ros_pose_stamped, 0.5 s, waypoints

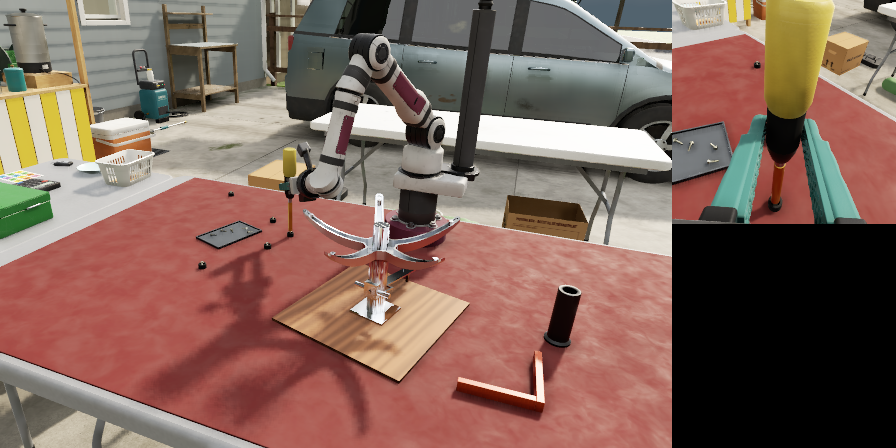R 156 -307 144, -65 -68 -34, -72 69 0, 29. Camera 1217 218 557, -86 -32 -40, -36 93 3
pose: {position: {x: 0.1559, y: -0.3071, z: 0.1444}, orientation: {x: 0.323, y: -0.754, z: 0.225, w: 0.527}}
gripper: {position: 0.0295}

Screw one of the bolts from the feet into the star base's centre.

pose: {position: {x: 0.1549, y: -0.3075, z: 0.1398}, orientation: {x: 0.323, y: -0.753, z: 0.225, w: 0.527}}
gripper: {position: 0.0000}
